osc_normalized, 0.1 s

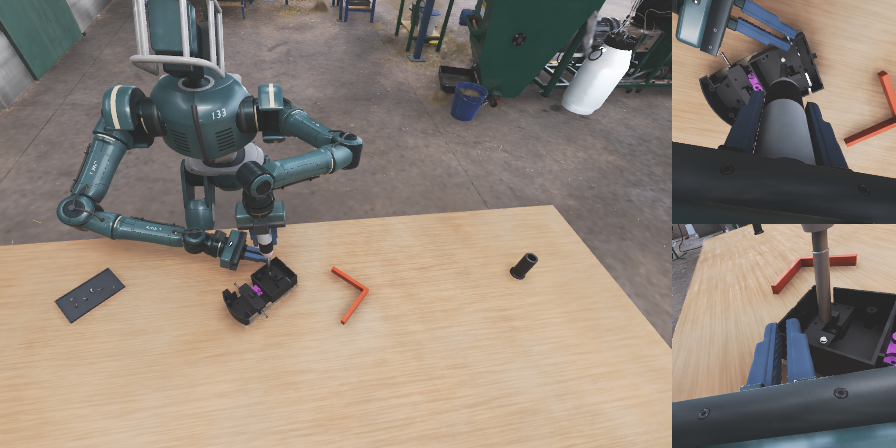R 440 163 67, 24 95 -21, 97 -25 0, 7. L 482 173 201, 0 0 -100, 1 100 0, 37. Base. Camera 1007 234 863, -64 15 -75, 15 99 6

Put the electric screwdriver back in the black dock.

[0.000, 0.000, 0.000, 0.000, 0.000, 0.000, 0.84, 0.050, 0.019, -0.014, 0.000, 0.000, 0.000, 0.98, 0.000, 0.000, 0.000]
